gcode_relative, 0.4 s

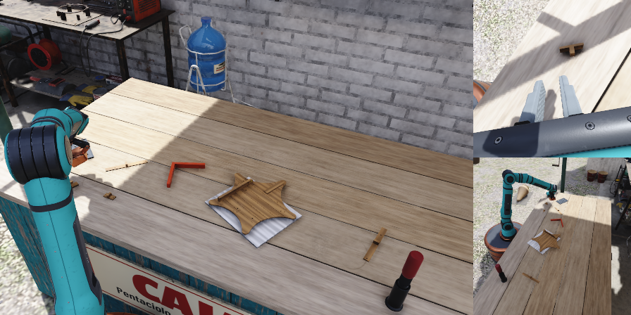R 457 517 822, -43 43 -79, 72 70 -1, 22. Base. Camera -267 -566 1732, 73 32 -61, 41 -91 2

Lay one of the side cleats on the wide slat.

G91 G1 X-0.2 Y37.2 Z-19.7 A0.9 B0.9 C-1.3 S21.7
